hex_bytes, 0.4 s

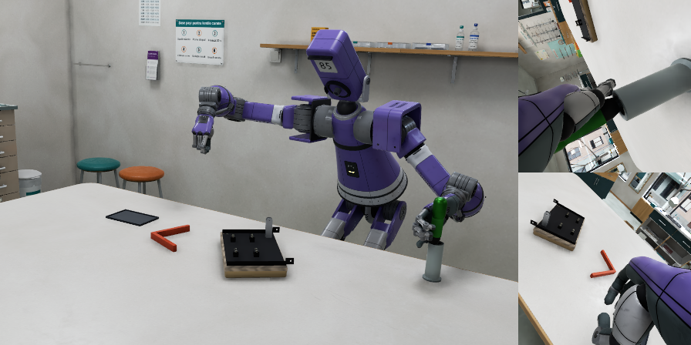R -173 360 1772, 0 100 -1, -17 -1 -99, 6, tips 18 32 106, 18 62 108, 7 43 74, -10 40 66. L 482 433 1207, 3 34 -94, 100 -10 0, 0, tips 64 -96 80, 23 -81 105, 5 -84 111, -13 -78 106. Base. Camera 1324, 1 23 97, 100 -4 0

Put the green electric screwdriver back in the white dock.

800800800800800800F088008008008008008008008008008008008008068257458306F4716FFF7EE8007F8800800800800800800800800800800800800
